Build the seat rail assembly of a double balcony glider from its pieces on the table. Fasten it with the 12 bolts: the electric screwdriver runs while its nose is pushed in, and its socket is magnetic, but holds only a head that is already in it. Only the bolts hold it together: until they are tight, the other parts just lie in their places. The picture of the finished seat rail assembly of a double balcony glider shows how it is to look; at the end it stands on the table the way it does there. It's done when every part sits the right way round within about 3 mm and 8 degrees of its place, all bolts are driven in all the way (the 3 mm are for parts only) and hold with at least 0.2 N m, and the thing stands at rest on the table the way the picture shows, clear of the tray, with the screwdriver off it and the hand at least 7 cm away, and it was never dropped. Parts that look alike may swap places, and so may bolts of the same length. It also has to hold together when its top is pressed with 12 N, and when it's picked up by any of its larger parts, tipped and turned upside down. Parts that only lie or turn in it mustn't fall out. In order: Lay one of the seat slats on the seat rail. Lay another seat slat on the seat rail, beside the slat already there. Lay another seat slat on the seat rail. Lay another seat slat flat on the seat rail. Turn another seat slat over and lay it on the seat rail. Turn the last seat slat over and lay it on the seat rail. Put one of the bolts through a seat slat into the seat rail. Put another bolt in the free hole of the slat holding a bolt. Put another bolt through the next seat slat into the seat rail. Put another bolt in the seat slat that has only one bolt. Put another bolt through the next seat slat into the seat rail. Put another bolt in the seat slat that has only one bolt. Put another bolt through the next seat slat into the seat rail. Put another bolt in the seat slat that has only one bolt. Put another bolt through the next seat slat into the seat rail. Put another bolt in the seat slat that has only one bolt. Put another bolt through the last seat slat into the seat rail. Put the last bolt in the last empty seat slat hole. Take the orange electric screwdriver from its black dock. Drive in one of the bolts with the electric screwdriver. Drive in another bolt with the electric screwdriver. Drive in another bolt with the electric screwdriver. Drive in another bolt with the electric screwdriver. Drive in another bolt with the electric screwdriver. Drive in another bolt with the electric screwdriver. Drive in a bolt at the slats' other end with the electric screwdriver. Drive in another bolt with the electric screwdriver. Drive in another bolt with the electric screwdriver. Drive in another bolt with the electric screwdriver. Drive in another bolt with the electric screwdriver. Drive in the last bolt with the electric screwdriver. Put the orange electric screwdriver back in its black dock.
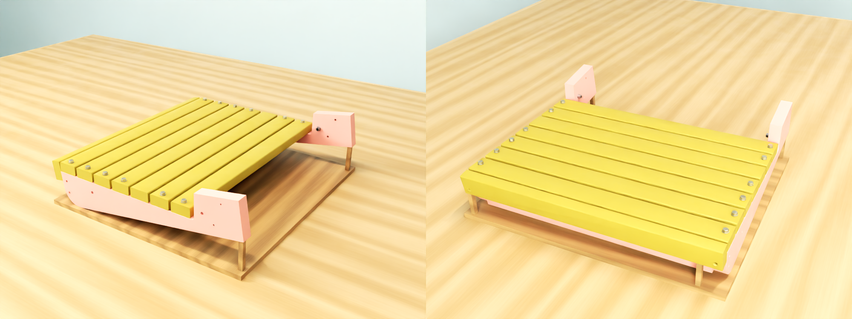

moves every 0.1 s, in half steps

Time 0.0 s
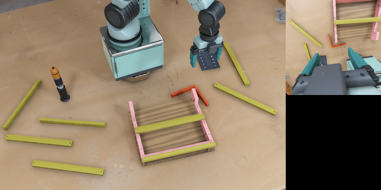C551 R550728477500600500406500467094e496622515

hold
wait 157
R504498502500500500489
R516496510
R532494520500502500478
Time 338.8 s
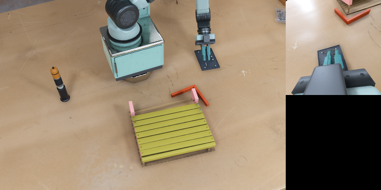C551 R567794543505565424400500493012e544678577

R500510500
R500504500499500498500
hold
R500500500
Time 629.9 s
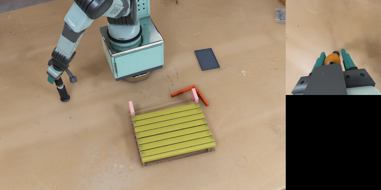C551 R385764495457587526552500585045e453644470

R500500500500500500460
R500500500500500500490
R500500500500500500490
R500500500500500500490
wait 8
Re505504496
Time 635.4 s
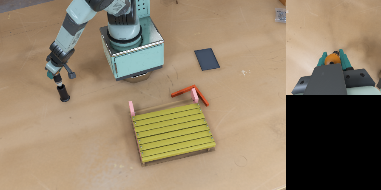C551 R385756495457587526552500585039e457640474

R500426497
R499428498
R500438500
R501452502
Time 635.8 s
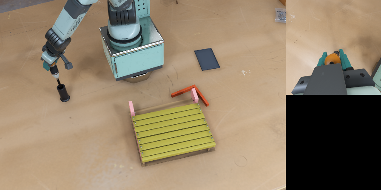C551 R386742495457587526552500585039e464630485

R503468495500498500500
R509484482500494500500
R522492464500486500500
R535496445500480500500
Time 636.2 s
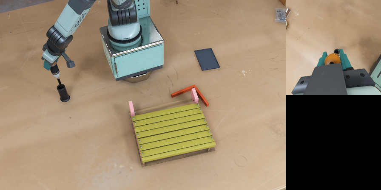C551 R389738490456587522546500589039e468628488

R550496428500472500500
R560496422500468500500
R570498419500466500500
R574500421500468500500
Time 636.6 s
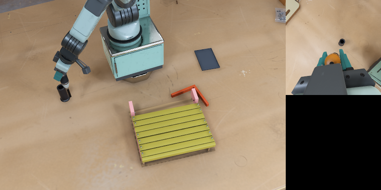C551 R403738473451587512524500597039e479628491

R578498428500468500500
R583498434500466500500
R588498440500464500500
R587500449500466500500
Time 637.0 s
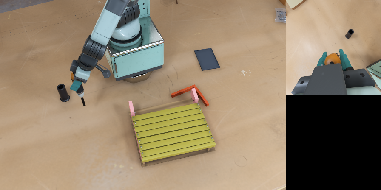C551 R421738460450586500499500600039e490628495

R591502451499468498500
R594502454499468498500
R595504461500466500500
R600504467500464500500
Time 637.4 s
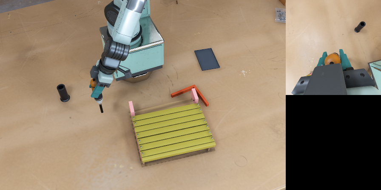C551 R441739450451586487474500597039e499628502

R598502474500466500500
R596502478502468499500
R591502487502470499500
R583504497499472498500
